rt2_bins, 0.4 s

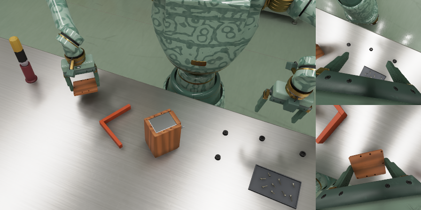R 309 -419 60, 6 7 -100, 35 -93 -5, 89. L 417 255 150, -7 -16 -99, 10 98 -16, 110. Base. Camera 1066 -32 933, -62 -9 -78, -14 99 0

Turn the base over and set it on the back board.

0 150 174 155 153 105 203 73 141 82 157 92 135 104 0 128 128 128
